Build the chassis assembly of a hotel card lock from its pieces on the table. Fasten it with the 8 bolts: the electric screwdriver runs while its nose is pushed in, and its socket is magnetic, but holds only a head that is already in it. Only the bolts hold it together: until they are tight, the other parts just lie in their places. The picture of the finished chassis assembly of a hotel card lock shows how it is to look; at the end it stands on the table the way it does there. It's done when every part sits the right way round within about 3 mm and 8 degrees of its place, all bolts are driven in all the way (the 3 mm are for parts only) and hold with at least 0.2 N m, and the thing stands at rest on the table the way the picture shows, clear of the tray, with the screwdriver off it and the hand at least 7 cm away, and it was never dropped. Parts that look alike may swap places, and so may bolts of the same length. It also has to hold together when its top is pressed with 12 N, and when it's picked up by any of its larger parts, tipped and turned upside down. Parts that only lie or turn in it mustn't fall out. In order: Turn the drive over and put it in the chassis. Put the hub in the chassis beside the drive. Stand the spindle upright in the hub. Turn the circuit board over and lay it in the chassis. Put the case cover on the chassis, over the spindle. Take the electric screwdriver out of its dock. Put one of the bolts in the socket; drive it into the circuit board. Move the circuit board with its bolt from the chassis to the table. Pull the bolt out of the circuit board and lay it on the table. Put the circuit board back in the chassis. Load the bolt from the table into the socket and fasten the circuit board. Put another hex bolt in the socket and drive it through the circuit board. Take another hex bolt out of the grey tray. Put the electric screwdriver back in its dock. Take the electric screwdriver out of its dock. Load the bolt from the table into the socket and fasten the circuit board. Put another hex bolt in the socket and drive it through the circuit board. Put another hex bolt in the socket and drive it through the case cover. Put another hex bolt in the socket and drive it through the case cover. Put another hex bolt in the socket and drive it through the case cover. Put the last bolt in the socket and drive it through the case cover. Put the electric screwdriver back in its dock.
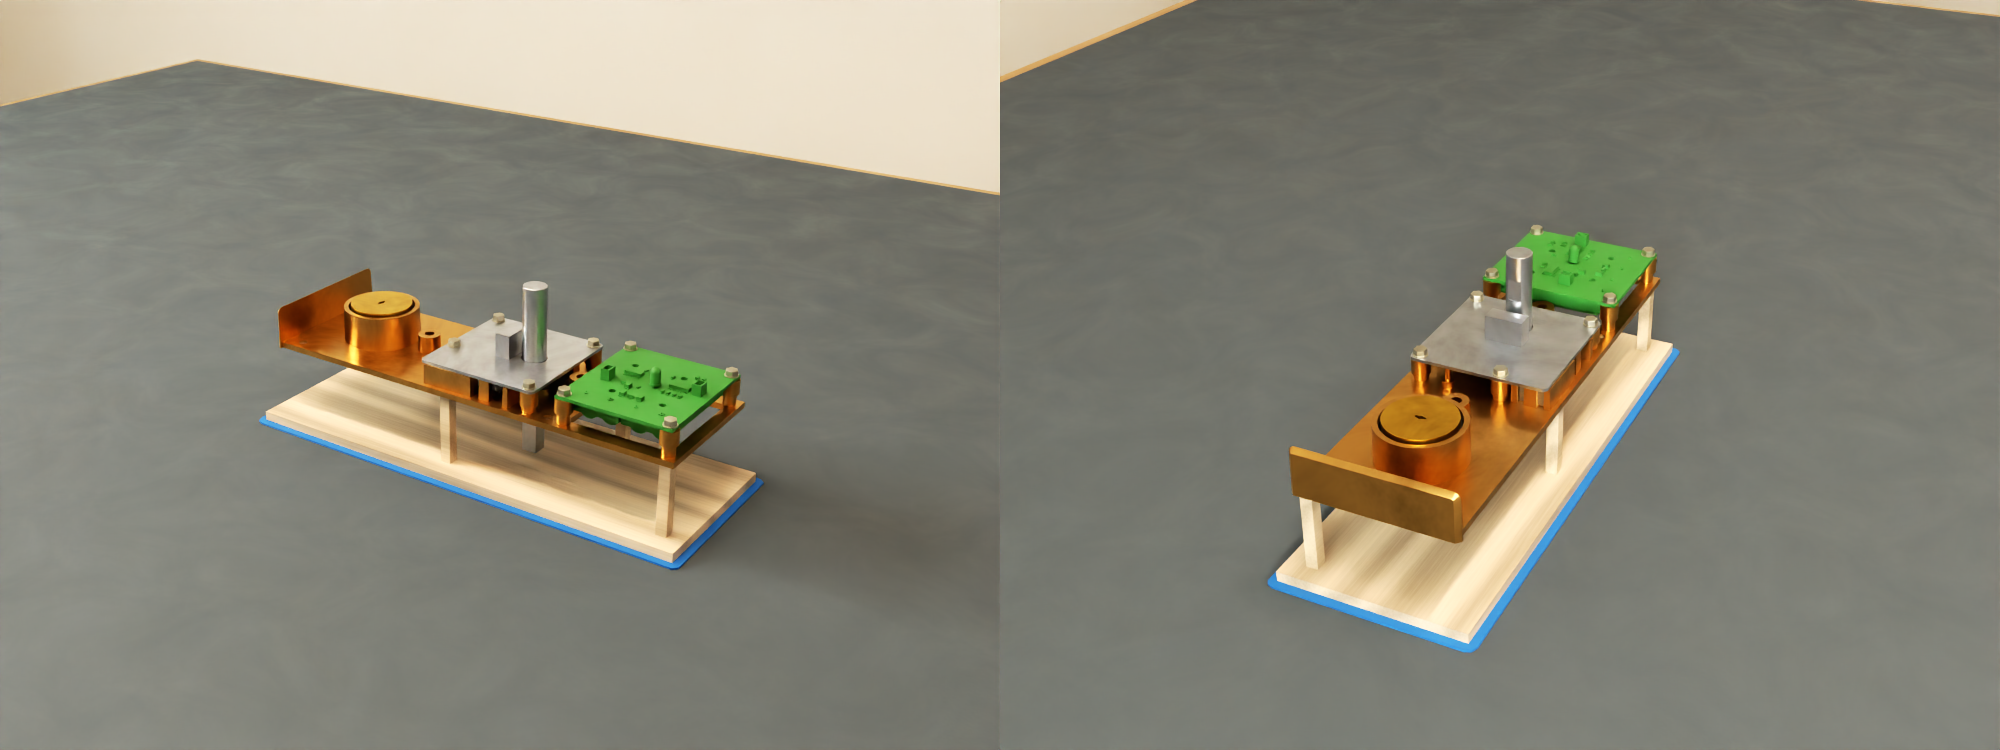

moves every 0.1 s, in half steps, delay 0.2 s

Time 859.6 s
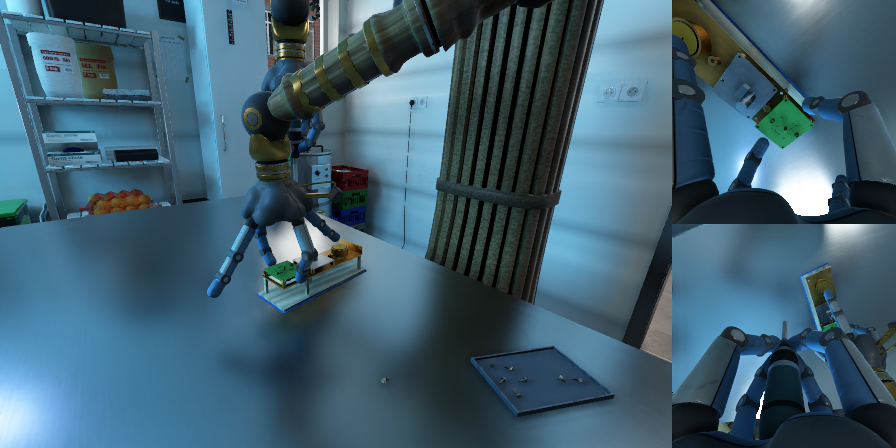C518 R475514437500600503462503407021t500480675i521501673m500520675r480501674e467477533 L475568391506600504572498430077t500548679i643500660m500452679r356500659e561452358

Rt499518488 L502458502e495476493
Rt499518488 L502454502i504500496
Rt499518488 L502454500
Rt499518488 L504464501
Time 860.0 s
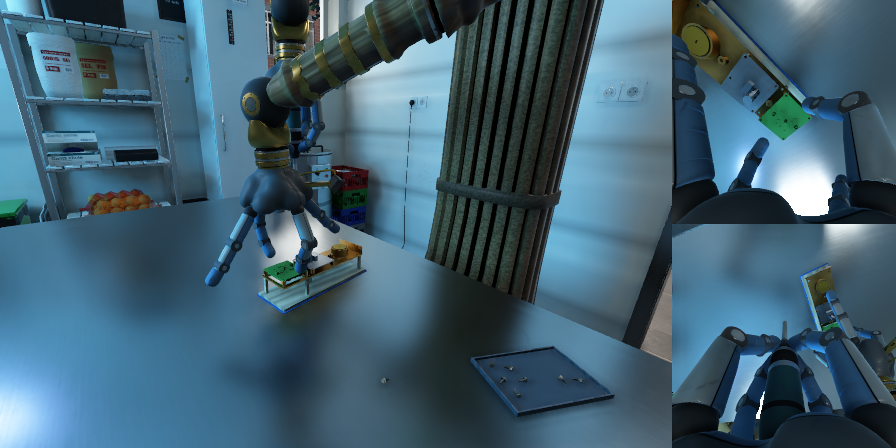C518 R475514437500600503462503407021t500480675i521501673m500520675r480501674e467477533 L475560391506600504572498430077t500548679i643500660m500452679r356500659e561446355

Rt499518488 L504474499
Rt499518488
Rt499518488 L502496502
Rt499518488r529500480
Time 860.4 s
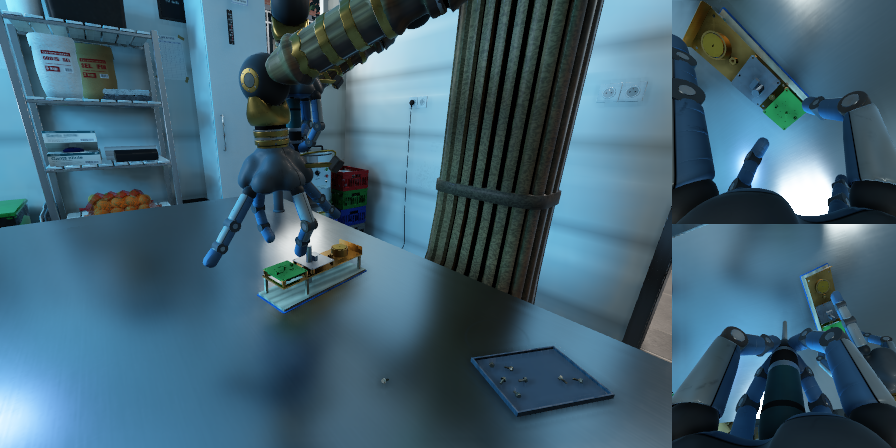C518 R475514437500600503462503407021t500480675i521501673m500520675r480501674e467477533 L475554391506600504572498430077t500548679i643500660m500452679r356500659e562444353

Rt499518488
Rt499519488
Rt499519488
Rt498519488i472501480
Rt498519488
Rt498519488
Rt498519488m500469478
Rt498519487
Rt498519487
Rt498519488
Rt498519488
Rt498519488
Rt498519487
Rt498519487
Rt498519487
Rt498519487
Rt498519487
Rt498519487r529500480
Rt498519487
Rt498519487
Rt498519487
Rt498519487
Rt498519487
Rt498519487
Rt498519487
Rt498519487r529499480
Rt498519487i472500480
Rt498519487
Rt498519487
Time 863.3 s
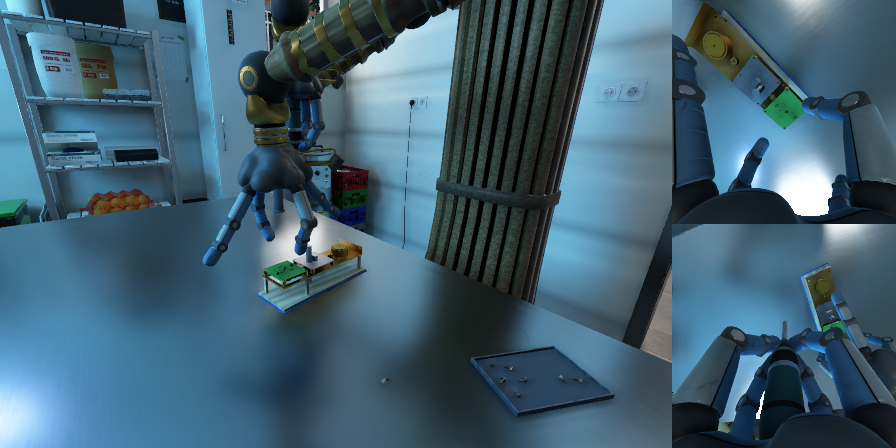C518 R475514437500600503462503407021t500480675i521500673m500520675r480500674e467477533 L475554391507600504572498430077t500548679i643500660m500452679r356500659e562444353

Rt498519487
Rt498519487m501469478
Rt498519487
Rt498519487
Rt498519487
Rt498519487
Rt498519487
Rt498519487
Rt498519487
Rt498519487
Rt498519487
Rt498519487
Rt498520487
Rt498520487
Rt498520487
Rt498519487r529499480
Rt498520486
Rt498520486
Rt498520486
Rt498520487
Rt498520487
Rt498520487
Rt498520486r529498480
Rt498520486
Rt498520487
Rt498520487i472500481
Rt498520487
Rt498520487
Rt498520486
Rt498520486
Rt498520487
Rt498520487
Rt498520487
Rt498520487
Rt498520487
Rt498520487
Rt498520487
Rt498520487m501470479
Rt498520487
Rt498520487
Rt498520487
Rt498520487
Rt498520487
Rt498520487
Rt498520487 Lt500505502m500495502
Rt498520487 Lt500522505m500478505
Rt498520486 Lt500541504m500457503
Rt498520486 Lt500550498m500449498
Rt498520486 Lt500536496m500460495
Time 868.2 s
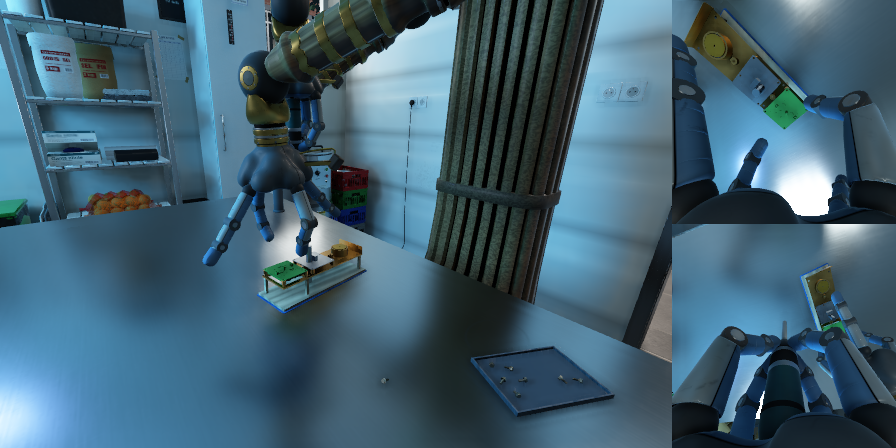C518 R475514437500600503462503407021t500480675i521500673m500520675r480500674e467477533 L475554391507600504572498430105t500563683i643500660m500438683r356500659e562444353

Rt498520486 Lt500520495
Rt498520486 Lt500509498
Rt498520486
Rt498520486
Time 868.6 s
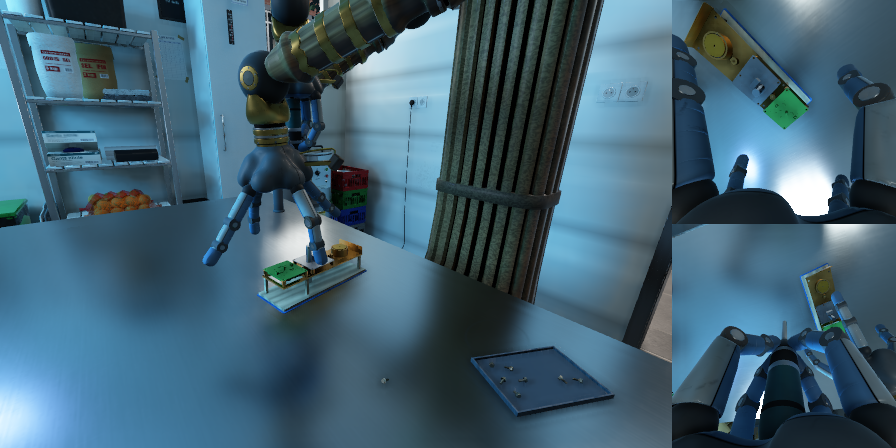C518 R475514437500600503462503407021t500480674i521500673m500520675r480500674e467477533 L475554391507600504572498430195t500608680i643500660m500391679r356500659e562444353

Rt498520486i472499481r529498480 Lt500499500
Rt498520486
Rt498520486
Rt498521486i472500481
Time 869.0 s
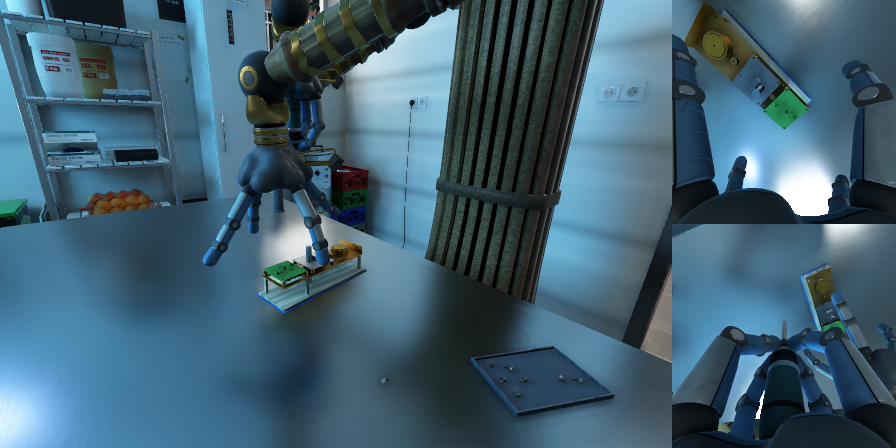C518 R475514437500600503462503407021t500480674i521500673m500520675r480500674e467477533 L475554391507600504572498430195t500610679i643500660m500390679r356500659e562444353

Rt498521486
Rt498521486 Lt500498500i503500498m500501500r498500498
R502496500500496500500t498521486e493490497 L504498497500496500500t500492500m500507500
R502496500500492500500t498521486e486478501 L507498495498490500500t500488500m500512500
R504496499500486500500t498521486e476464505 L513498491498484500500t500489499m500511499
R504496501500480500500t498521486e469450506 L516496489498478498500t500492499m500510499
R504494499500476500500t498521486r529497480e467442507 L521496482498470498500t500495500m500511500
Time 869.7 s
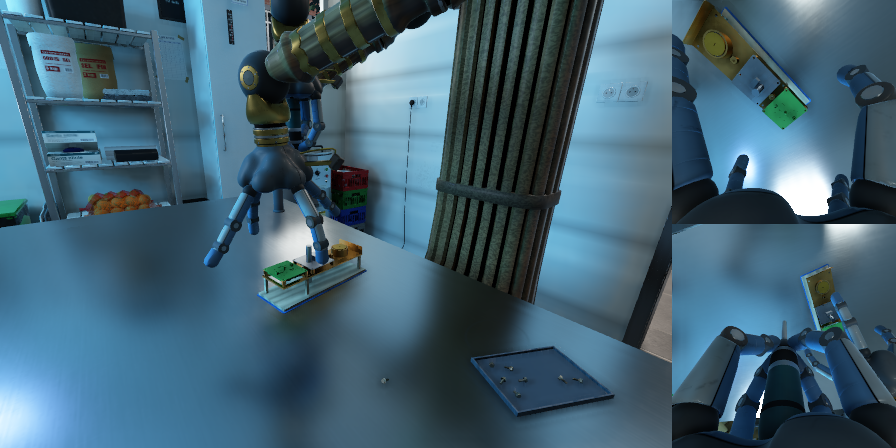C518 R475514436500600503466503406021t500480675i521500673m500520675r480500674e464473534 L476554390506600504575498434180t500600679i646500658m500400680r357500660e563444352

R504494499500476500500t498521486e468442504 L522496477498464500500t500495500m500512500
R502494500500482500500t498521486e476452503 L524498477498462500500t500494500m500512500
R502496500500488500500t498521486e484466501 L524498477498464498500t500493500m500512500
R502496502500492500500t498521486 L522496477498464498500t500492500m500512500
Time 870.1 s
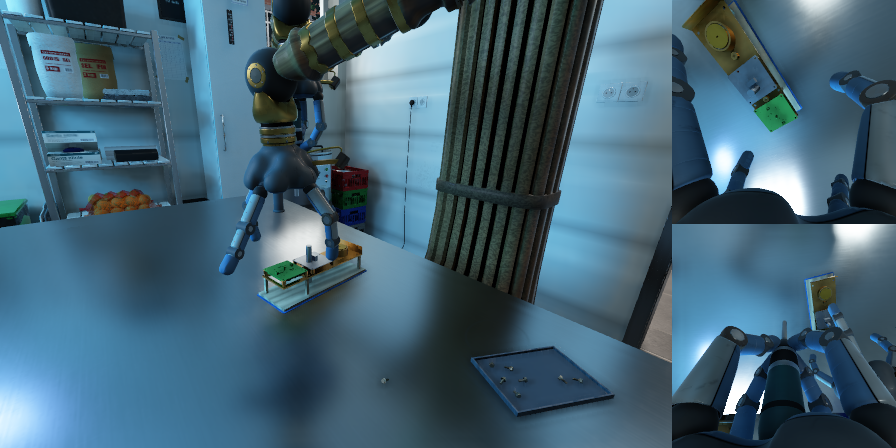C518 R475514436498600504483503402021t500480675i521500673m500520675r480499674e458461536 L479553386506600504589497454158t500591679i646500657m500414679r357500660e568443348

R502496502t498521486 L522496477498462498500t500492500m500512500e516500489
Rt498521486 L522496477498462498500t500492500m500512500
Rt498521486 L524496477498464498500t500492500m500512500
Rt498521486 L524496477498464500500t500492500m500512500
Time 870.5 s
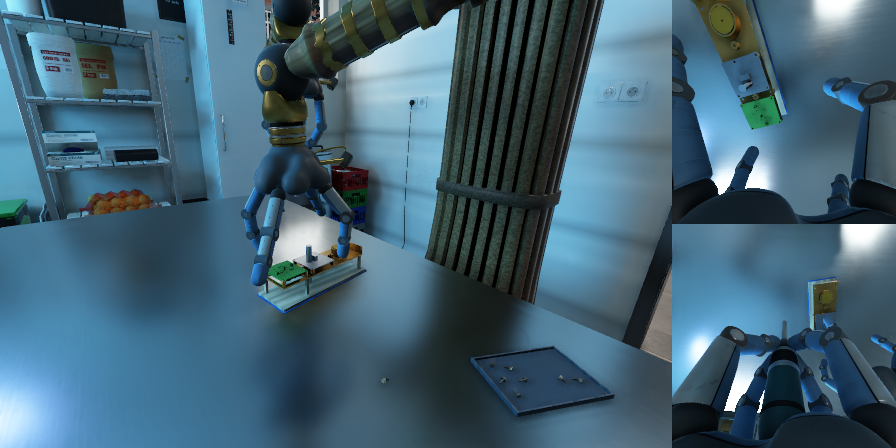C518 R475514436498600504488503401021t500480675i521500673m500520675r480499674e457459536 L484553381506600503598495482133t500581679i646500657m500429679r357500660e573443345

Rt498521486 L522496477498464500500t500491500m500512500e518500488
Rt498521486i472499481 L522496477498462498500t500490500m500512500
Rt498521486 L522496479498462498500t500488500m500512500
Rt498521486 L524496477498464500500t500488500m500512496
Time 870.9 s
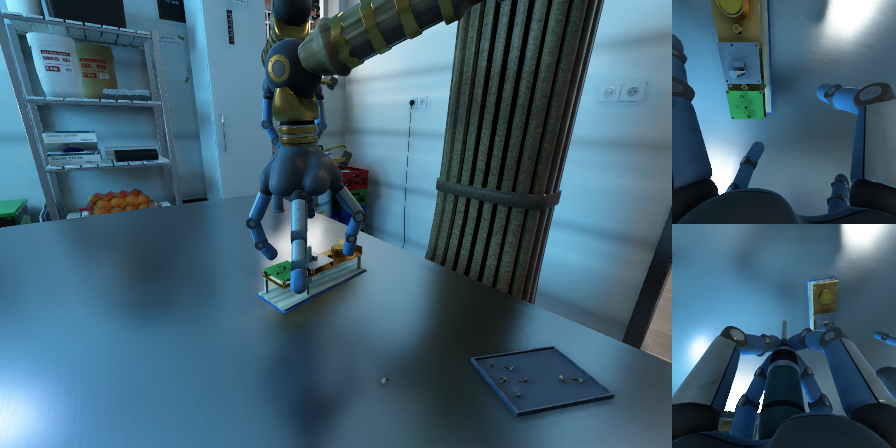C518 R475514436498600503488503401021t500480675i521500673m500520675r480499674e457459536 L488552376505600503599494510108t500570679i646500657m500443679r357500660e578443341

Rt498521486 L524496477498464500500t500488500m500512491
Rt498521486 L524498479498462498500t500488500m500510490e517502493
Rt498521485 L522498479498462498500t500488499m500511488
Rt498521485 L522498477498464500500t500488494m500512492
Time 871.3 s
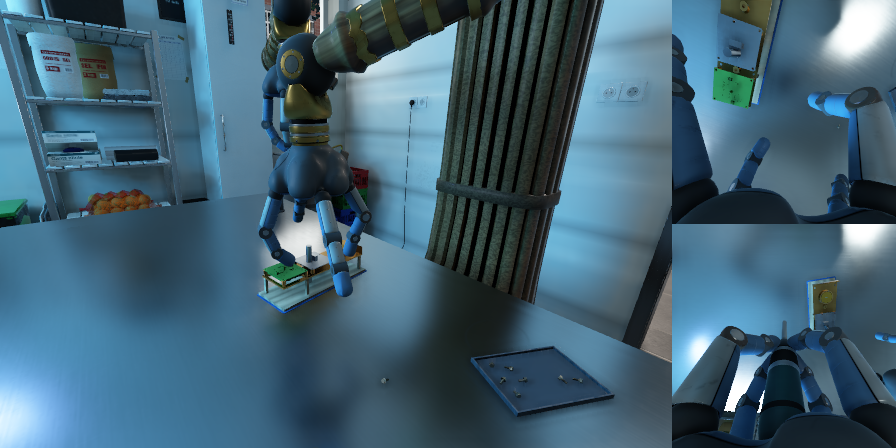C518 R475513436498600503488503401021t500480675i521500673m500520675r480499674e457459536 L492552370504600503592495539076t500555679i646500657m500459673r357500660e584443338

Rt498521485 L522498479498464500500t500488489m500511495
Rt498521485 L522498479498464498500t500490488m500510499e517504493
Rt498521486e498496498 L522498477498464498500t500489490m500512499
Rt498521486 L522500475498462500500t500490495m500512500
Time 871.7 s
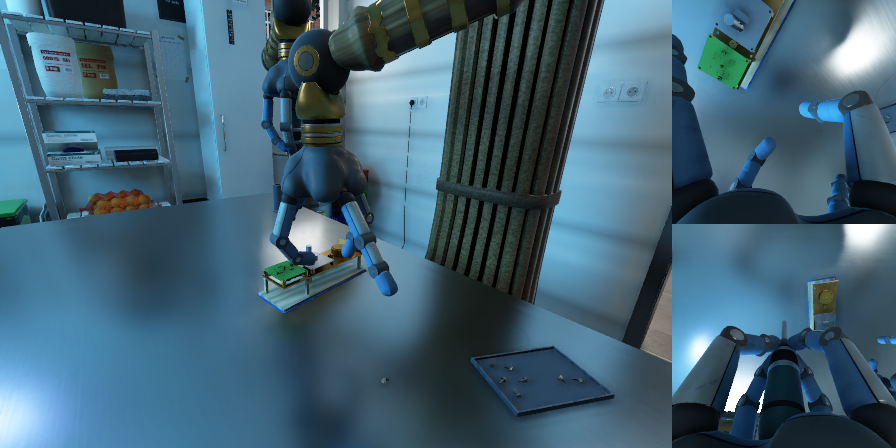C518 R475514436498600503488503401021t500480674i521500673m500520675r480499674e457459536 L497552365504600503577495564047t500539670i646500657m500472663r357500660e590444336

Rt498521486 L522500477498462500500m500506500
Rt498521486 L524500479500462500500t500495500m500505500
Rt498521486 L522498479498464500500t500496500e521504494
Rt498521486 L522498477498464500500t500496500
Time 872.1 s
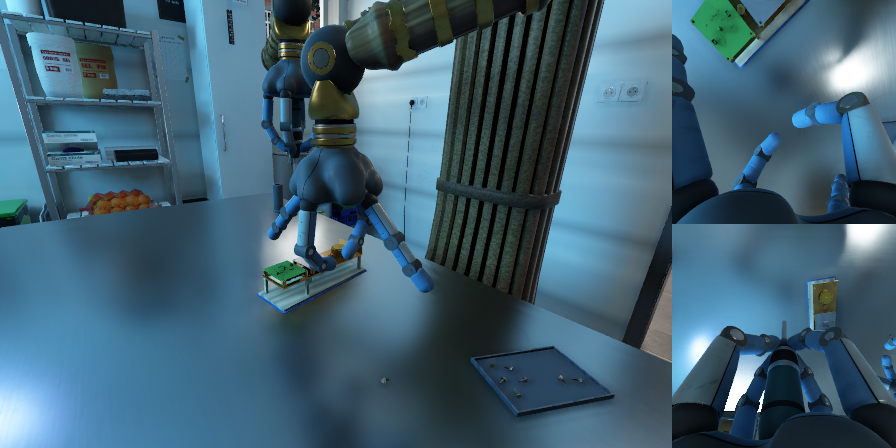C518 R475514436498600504488503401021t500480674i521500673m500520675r480499674e457458536 L501552360504600503555496583025t500528663i646500657m500483663r357500660e596446334

R502496502t498521486 L520498478498464500500t500493499
Rt498521486 L522500479498462500500
Rt498521486m502471480 L522500479498462500500t500495500e518506497
Rt498521486 L522500479500464500500t500495500
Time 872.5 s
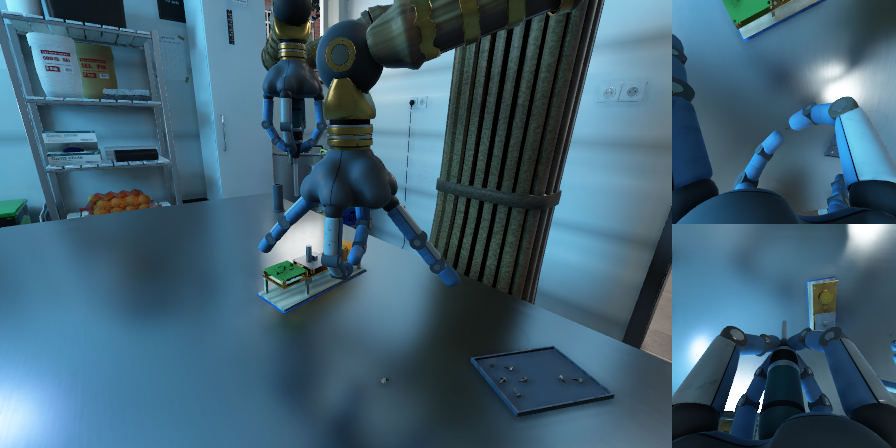C518 R475513436498600504488503401021t500480674i521500673m500520675r480499674e457459536 L506552354503600502529497596015t500521663i646500657m500486663r357500660e602447333

Rt498521486 L520502480500464500500t500499500m500501499
Rt498521486 L520506480498462500500t500498498i497500502m500505497r499500499
Rt498521486 L522512477498462500500t500498500i500499500m500499500r497500497e516514501
Rt498521486 L522522477498464500500i501500499m500499501
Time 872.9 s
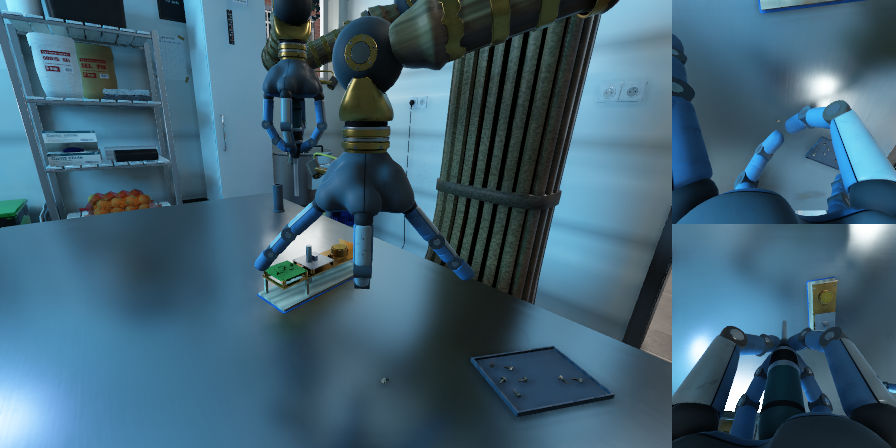C518 R475513436498600504488503401021t500480674i521500673m501520675r480499674e457459536 L510553349502600503500497600011t500517663i646500658m500486663r357500660e608449332

Rt498521486 L524534477498464500500r496500496
Rt498521486m501471480 L522546479498462500500r496500496
Rt498521486 L520554480498462500500e509536513
Rt498521486 L520556480498464500500r497500497
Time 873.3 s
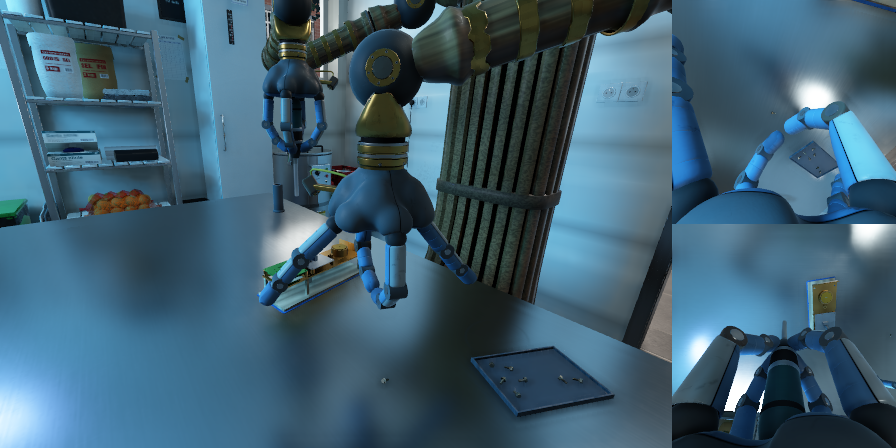C518 R475513436498600504488503401021t500480674i521500673m501520675r480499674e457459536 L515559344501600502472498596008t500514663i646500657m500486663r357500660e613455333

Rt498521486 L520554480498466502500
Rt498521486 L517554484498472502500
Rt498521486 L514550489498480500500r497500497e497530515
Rt498521485 L511542494498486500500
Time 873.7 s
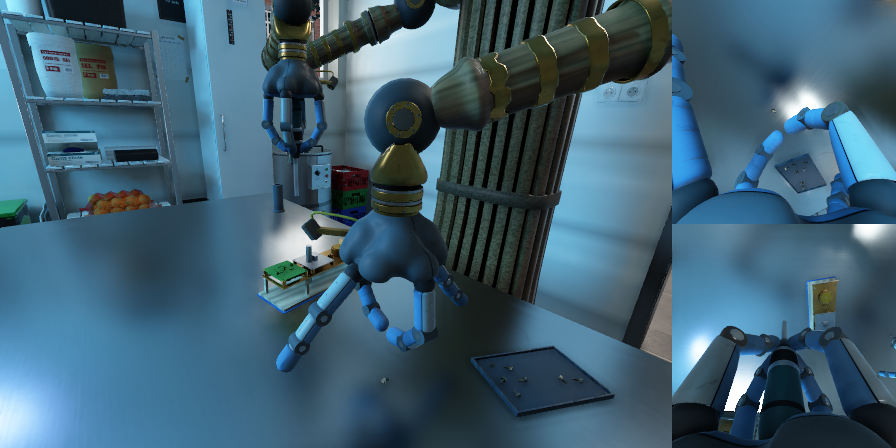C518 R475513436498600504488503401021t500480674i521500673m501520675r480499674e457459536 L519572339500600502447499585008t500514663i646500657m500486663r358500661e616463336

Rt498521485 L506534499
Rt498521485 L502524502r497500497
Rt498521486 L500514502
Rt498521486 L500506502r497500497
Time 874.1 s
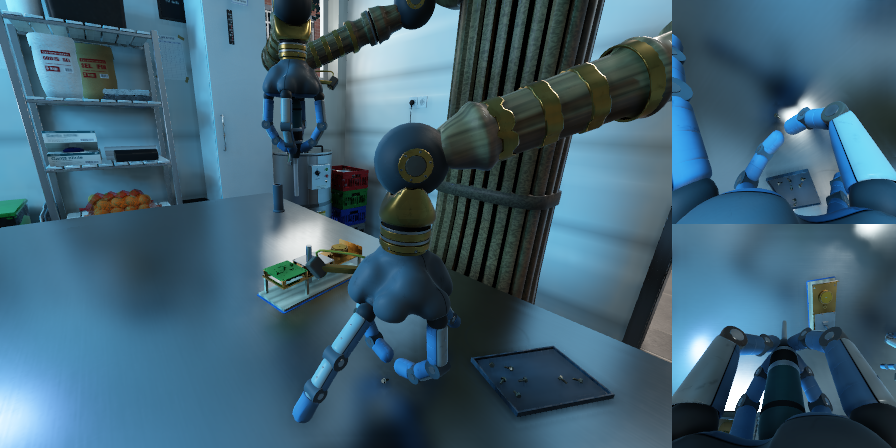C518 R475513436498600504488503401021t500479674i521500673m501520675r480499674e457459536 L521581337500600501440499580008t500514663i646500657m500486663r359500662e616467338

Rt498521486 Lr494500495
Rt498521485
Rt498521485 Lr495500496
Rt498521485 Lr497500497
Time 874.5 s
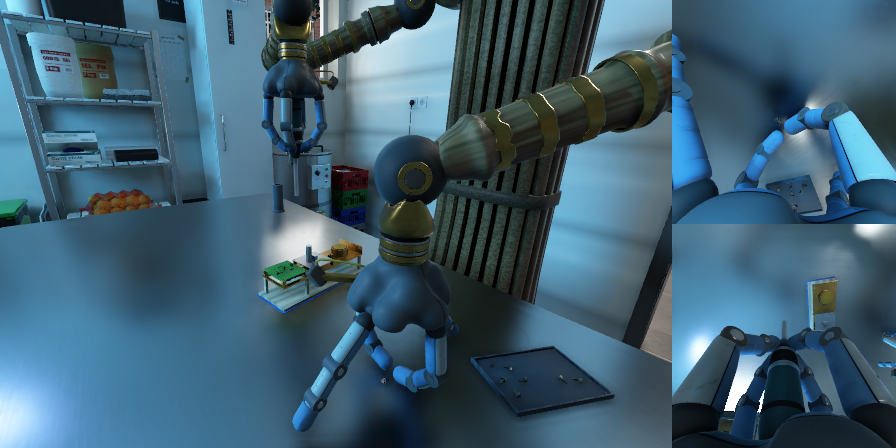C518 R475513436498600504488503401021t500479674i521500673m501520675r480499674e457459536 L521583337500600501440499580008t500514663i646500657m500486663r359500662e616468339

Rt498521485
Rt498521486r529497480
Rt498521486
Rt498521485
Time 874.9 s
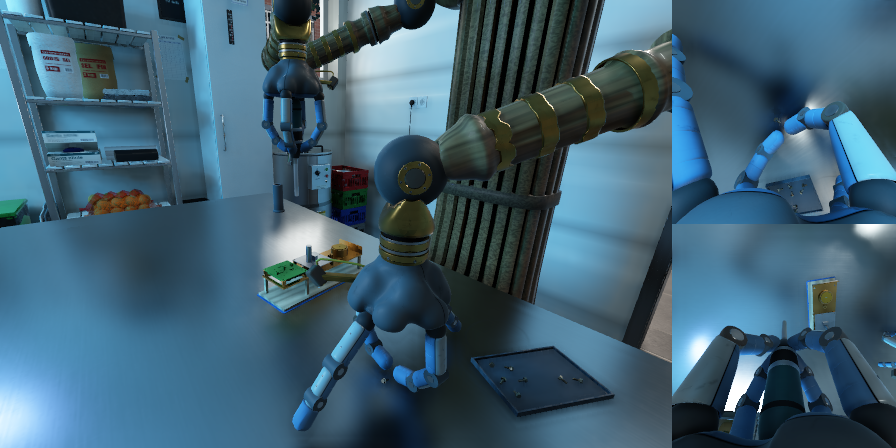C518 R475513436498600504488503401021t500479674i521500673m501520675r480499674e457459536 L521583337500600501440499580008t500514663i646500657m500486663r354500658e616468339

Rt498521485
Rt498521485
Rt498521486
Rt498521486
Rt498522486
Rt498522485
Rt498522485
Rt498522485
Rt498522485
Rt498522485
Rt498522485
Rt498522485
Rt498522485
Rt498522485
Rt498522485
Rt498522485
Rt498522486
Rt498522486
Rt498522485
Rt498522485
Rt498522485m502472481
Rt498522485
Rt498522485
Rt498522485
Rt498522485 L500500502
Rt498522485 L498502500
Rt498522485 L498504498
Rt498522485 L498508498e485500505
Rt498522485 L498510500
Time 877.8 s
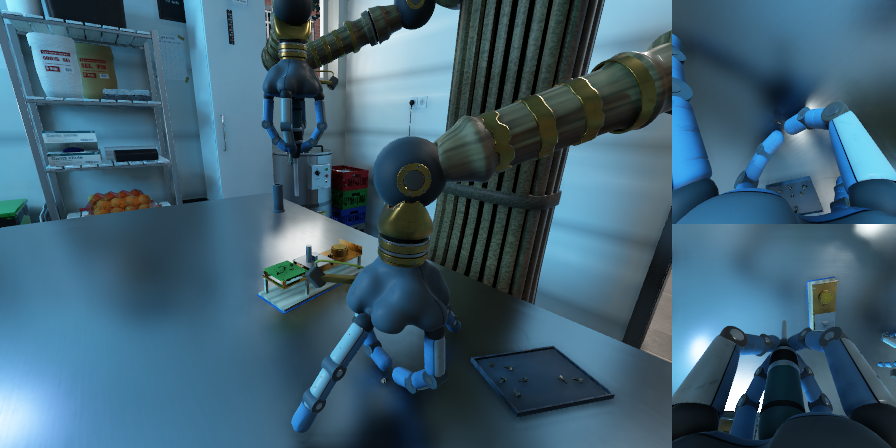C518 R475513436498600504488503401021t500479674i521499673m501520675r480499674e457459536 L520584337500600501440499580008t500514663i646500657m500486663r354500657e615468339

Rt498522485 L500506502
Rt498522485 L502504502
Rt498522485 Lm500499500
Rt498522485
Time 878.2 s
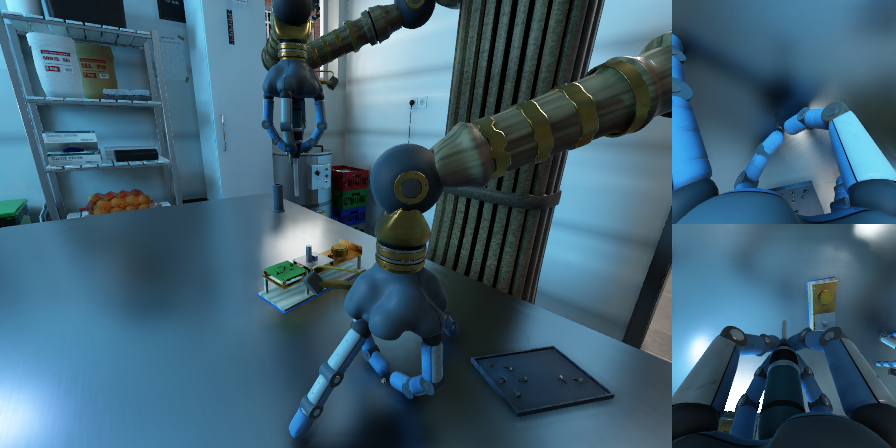C518 R475513436498600504488503401021t500479674i521499673m501520675r480499674e457459536 L520585337500600501440499580008t500514662i646500657m500487662r354500657e614468340

Rt498522485 Lt500496501m500504501
Rt498522485 Lm500504501
Rt498522485 Lt500496501m500504501
Rt498522485i473499482 Lt500495500m500505500
Rt498522485 Lt500499499i500500501m500502499
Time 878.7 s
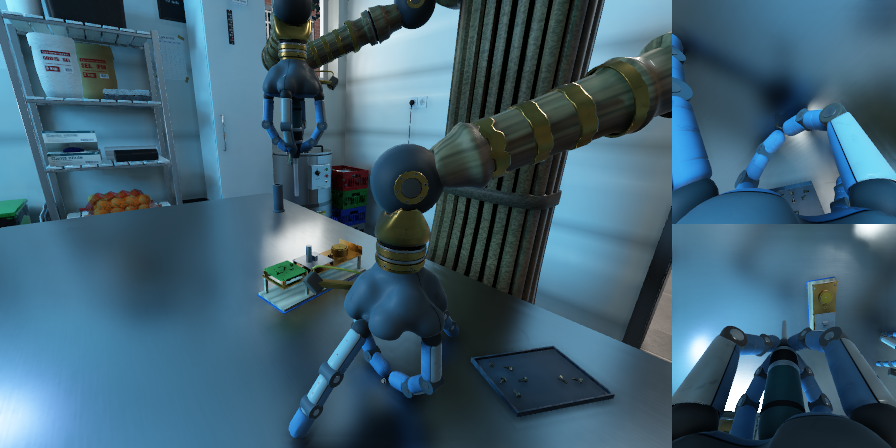C518 R475513436498600504488503401021t500479674i521499673m501520675r480499674e457459536 L520585337500600501440499580001t500510663i646500657m500490663r354500657e614468340

Rt498522485r529496480 Lt500497498i496500504m500505497r505500504
Rt498522485m501472481 L502500502t500496497i493500506m500506495r507500506
Rt498522485 L502496502t500496498i492500506r508500506
Rt498522485 L502492500i492500506r508500506
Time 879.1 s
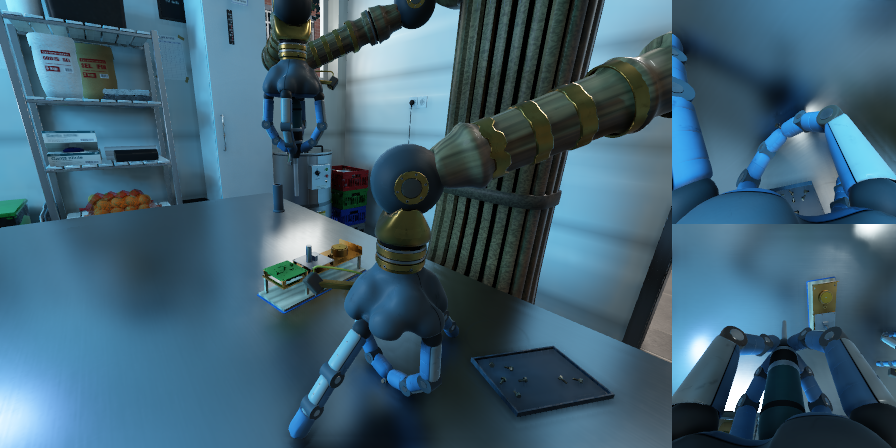C518 R475514436498600504488503401021t500479674i521499673m501520675r480499674e457459536 L520585337500600501440499580000t500508662i644500659m500492662r356500659e614469340

Rt498522485 L500490500i492500506m500506497r508500506
Rt498522485 L498490500i492500506r508500505
Rt498522485 L498492498i492500505r508500505
Rt498522485 L495494497i492500505r508500505
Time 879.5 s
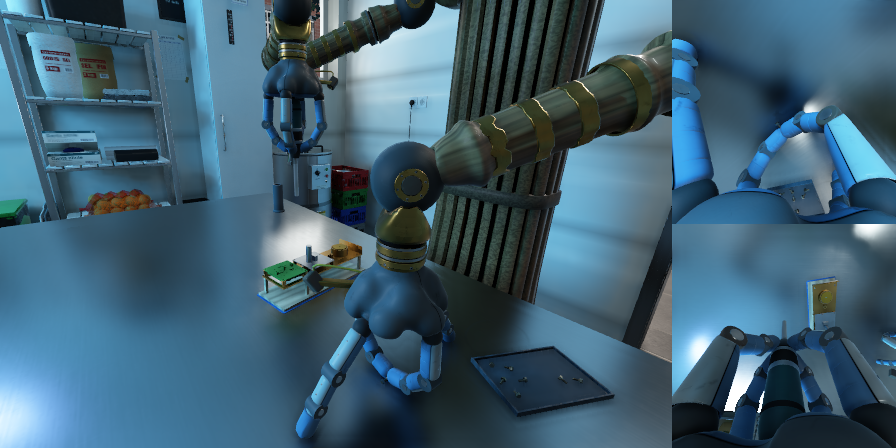C518 R475513436498600504488503401021t500479675i521499673m501520675r480499674e457459536 L519584337500600501440499580000t500507662i635500666m500492662r366500667e614468339

Rt498522485 L493494497i492500505r508500505
Rt498522485r529497480 L495496497i492500505r508500505
Rt498522485 Li491500505r509500504
Rt498522485 Lr508500504
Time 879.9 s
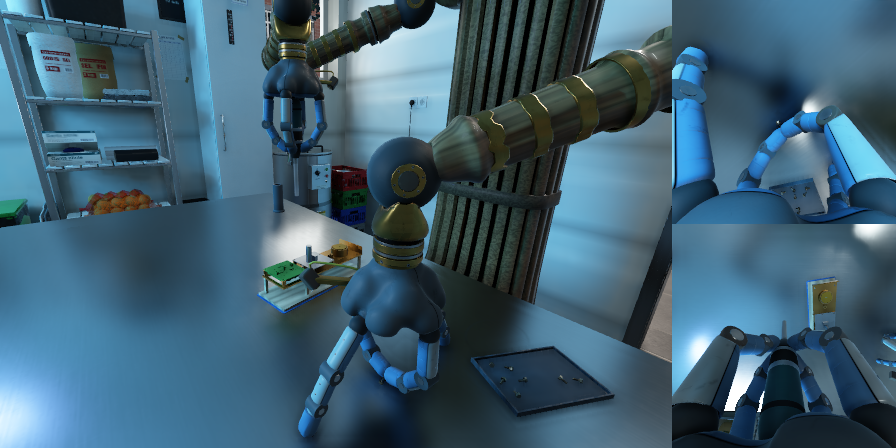C518 R475513436498600504488503401021t500479675i521499673m501520675r480499674e457459536 L518583336500600501440499580000t500508662i626500672m500492663r375500672e613468339

Rt498522485 Li494500503r507500504
Rt498522485 Li496500502m500505496r505500503
Rt498522485 Lt500500499i505500497m500501498r495500497
Rt499522485 Lt500505500i512500493m500496500r482500488
Rt499522485 Lt500507500i511500493m500493500r485500490
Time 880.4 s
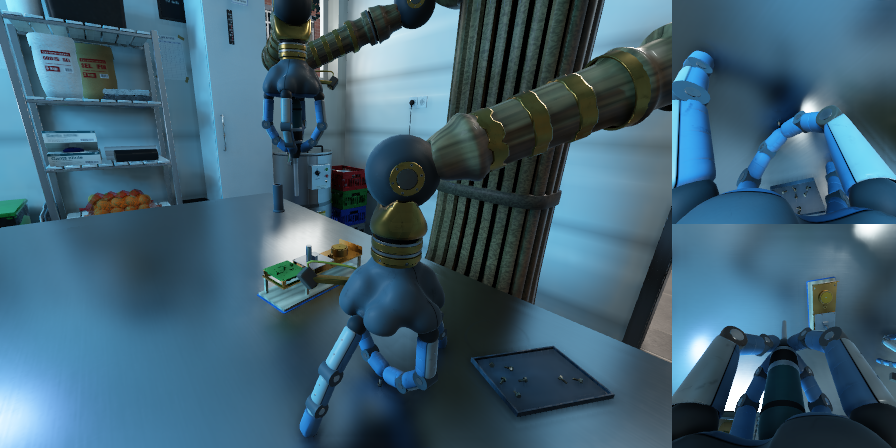C518 R475513436498600504488503401021t500479674i521499673m501520675r480499674e457459536 L518583335500600501440499580000t500508662i624500673m500492662r378500674e613467339

Rt499523485 Li515500489m500494501r484500488
Rt499523485 Li511500491r490500492
Rt499523485 L503496504i510500492
Rt499523485 L505494505r496500497
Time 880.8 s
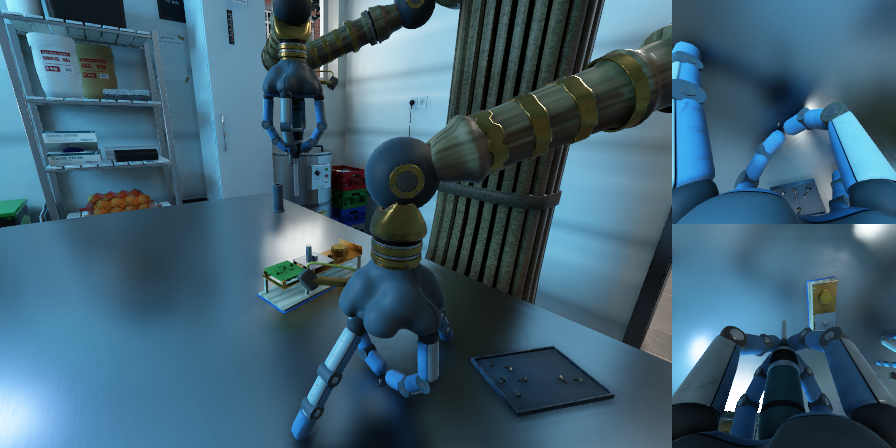C518 R475514436498600504488503401021t500479675i521499673m501520675r480499674e457459536 L518583335500600501440499580009t500514663i639500664m500486663r360500662e613468339

Rt499523485 L507492507
Rt499523485 L507492507
Rt499523485 L507492505
Rt499523485
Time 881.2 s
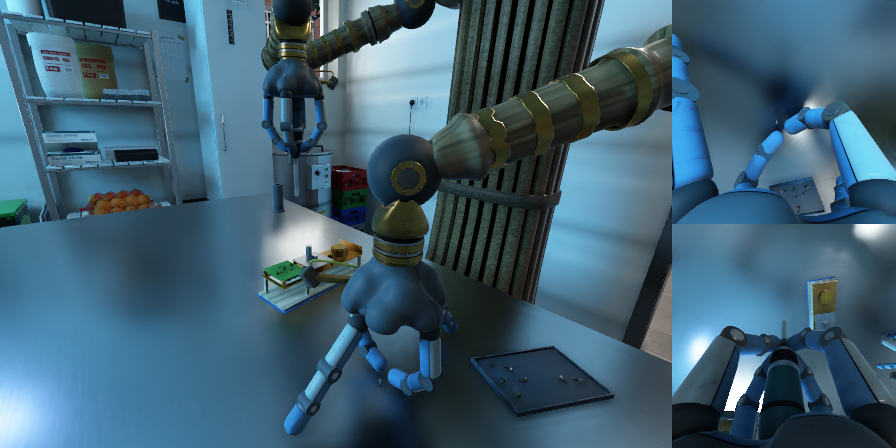C518 R475513436498600504488503401021t500479675i521499673m501520675r480499674e457459536 L519582336500600501440499580010t500515662i646500657m500486663r354500657e614467339

Rt499523484
Rt499523484
Rt499523484
Rt499523484
Rt499523484m502473482
Rt499523484
Rt499523484
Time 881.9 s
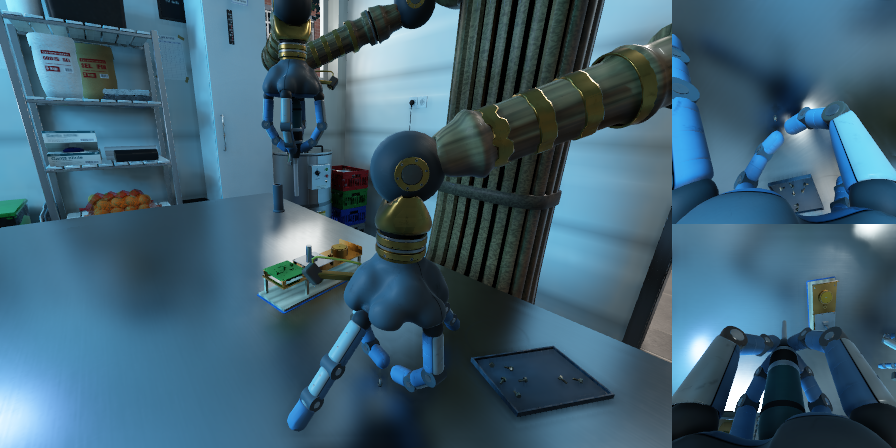C518 R475513436498600504488503401021t500479675i521499673m501520675r480499674e457459536 L519582336500600501440499580010t500515662i646500657m500486663r354500657e615467339

Rt499523484
Rt499523484
Rt499523484
Rt499523484
Rt499523484
Rt499523484
Rt499523484
Rt499523484
Rt499523484
Rt499523484
Rt499523484m501473482
Rt499523484
Rt499523484
Rt499523484
Rt499523484
Rt499523484
Rt499523484
Rt499523484
Rt499523484
Rt499523484i473498482
Rt499523484
Rt499523484
Rt499523484
Rt499523484r529496480 L498498500t500502500m500498500
Rt499523484 L493498497
Rt499523484 L489498494m500498500
Rt499523484 L484500491e472498503
Rt499523484 L486504491
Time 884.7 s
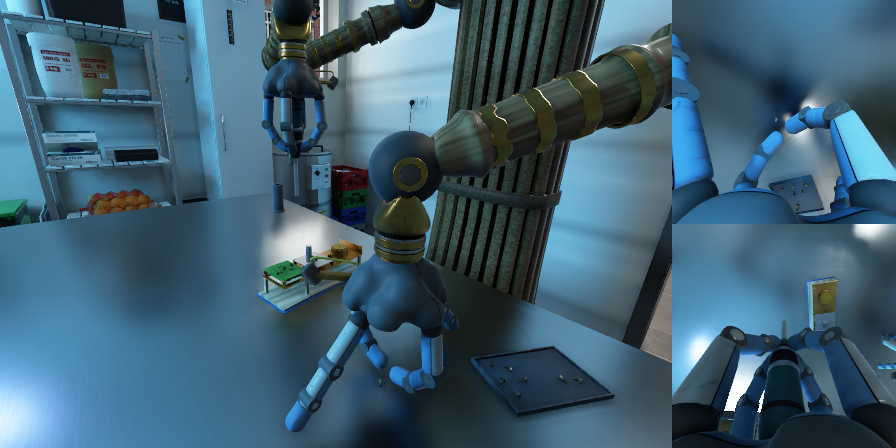C518 R475513436498600504488503401021t500479675i521499673m501520675r480499674e457459536 L518582336500600501440499580013t500516663i646500657m500484663r354500657e613467339

Rt499523484 L493508495
Rt499523484 L500510500
Rt499523484 L502508500
Rt499523484 L502504500
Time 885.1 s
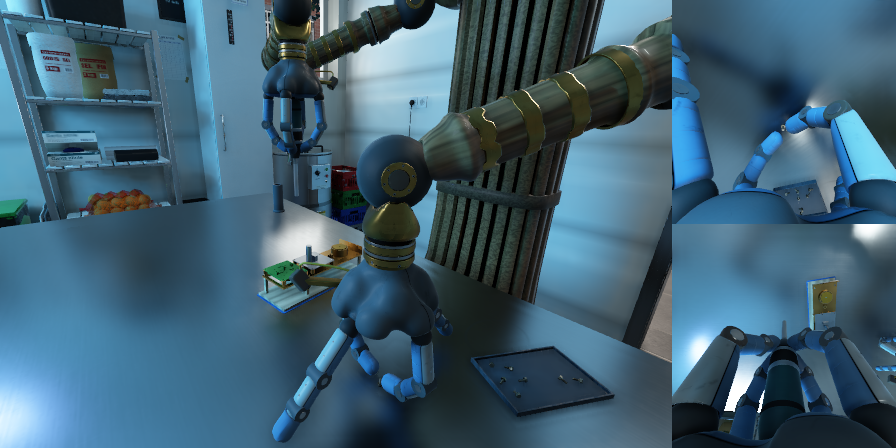C518 R475514436498600504488503401021t500479675i521499673m501520675r480499674e457459536 L516584334500600501440499580014t500517663i646500657m500483663r354500657e610468340

Rt499523484
Rt499523484 L500498502
Rt499523484
Rt499523484
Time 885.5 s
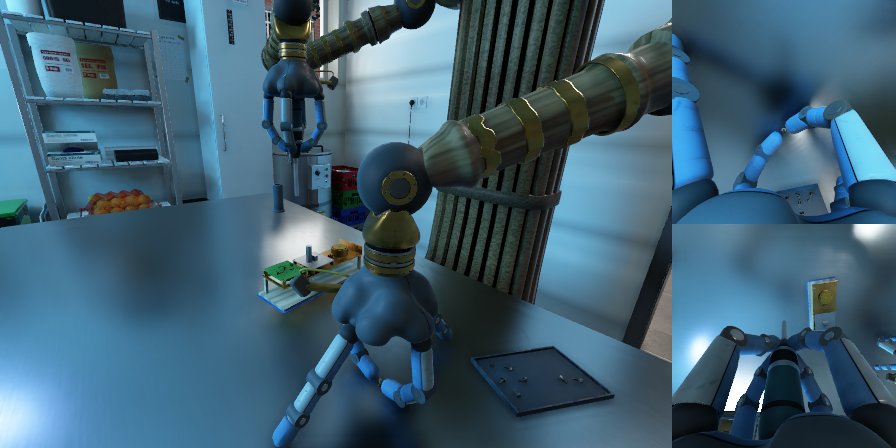C518 R475513436498600504488503401021t500479675i521499673m501520675r480499674e457459536 L516585334500600501440499580014t500517663i646500657m500483663r354500657e610468340

Rt499523484 L502498502
Rt499523484
Rt499523483
Rt499523483
Rt499523484
Rt499523484
Rt499523484
Rt499523484
Rt499523484
Rt499523484
Rt499523484
Rt499523484
Rt499523484
Rt499523484
Rt499523484
Rt499523484
Rt499523484
Rt499523484
Rt499523484
Rt499523484 Lt500495500m500505500
Rt499523484
Rt499523484 Lt500495500m500505500
Rt499523484 Lt500495500m500505499
